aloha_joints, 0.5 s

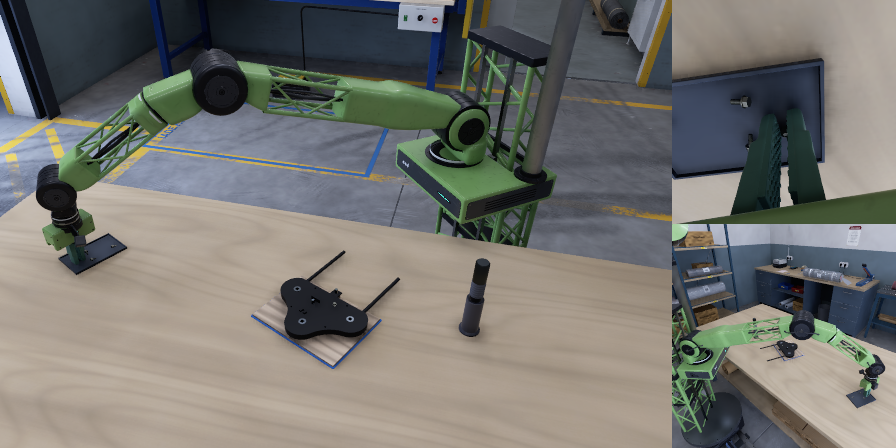R joints 7 70 53 -5 54 55, 1138 -146 -1, 5 -7 -100, 86 51 1, 8. Torso joints 640. Base. Camera 981 1144 923, -34 -74 -59, -91 42 0
[0.121, 1.222, 0.927, -0.081, 0.941, 0.955, 0.08, 0.640, 0.000, 0.000, 0.000]

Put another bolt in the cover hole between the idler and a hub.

[0.121, 1.204, 0.928, -0.079, 0.958, 0.952, 0.00, 0.640, 0.000, 0.000, 0.000]
